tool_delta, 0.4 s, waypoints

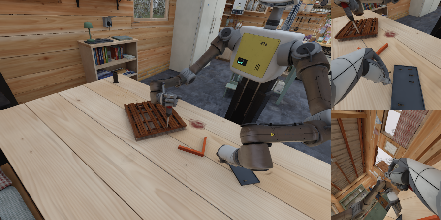R 120 361 624, 89 -22 -40, -45 -36 -82, 0, tips 25 82 121, 26 85 102, 6 45 77, -12 37 71. L 345 551 420, 42 89 15, 60 -15 -78, 0, tips 19 -46 122, 20 -57 123, 7 -48 69, -11 -46 61. Base. Camera 605, 5 57 82, 100 -9 0

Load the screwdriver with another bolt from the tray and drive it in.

R508506504496497499501t503514488i500493499m500501496r499503496 L492498485515510471501t500495497i501503498m500500501r500500500 B500500500
